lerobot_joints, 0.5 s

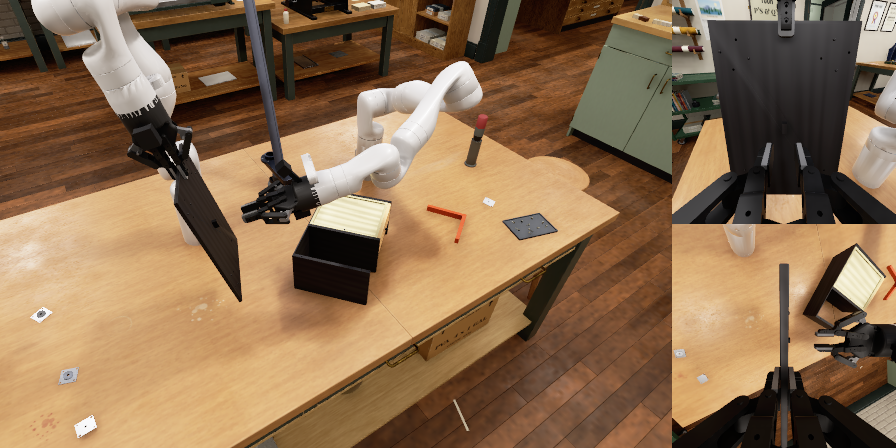R joints 5 -2 31 83 -14 99 3, 362 -392 453, 9 24 -97, 33 91 26, 7. L joints 6 62 -64 79 -31 36 98, 411 -267 324, -33 -91 -26, -94 34 0, 24. Camera 1112 -519 932, -62 42 -66, 54 84 2
{"right_j1.pos": 5.3, "right_j2.pos": -1.9, "right_j3.pos": 31.1, "right_j4.pos": 83.4, "right_j5.pos": -14.2, "right_j6.pos": 99.3, "right_j7.pos": 3.5, "right_grip.pos": 8, "left_j1.pos": 5.6, "left_j2.pos": 61.9, "left_j3.pos": -64.3, "left_j4.pos": 79.1, "left_j5.pos": -31.2, "left_j6.pos": 35.6, "left_j7.pos": 97.8, "left_grip.pos": 28}

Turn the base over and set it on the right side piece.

{"right_j1.pos": 5.2, "right_j2.pos": -1.9, "right_j3.pos": 31.2, "right_j4.pos": 83.4, "right_j5.pos": -14.4, "right_j6.pos": 99.4, "right_j7.pos": 3.6, "right_grip.pos": 0, "left_j1.pos": 9.5, "left_j2.pos": 64.1, "left_j3.pos": -64.4, "left_j4.pos": 77.6, "left_j5.pos": -31.3, "left_j6.pos": 32.5, "left_j7.pos": 98.5, "left_grip.pos": 27}
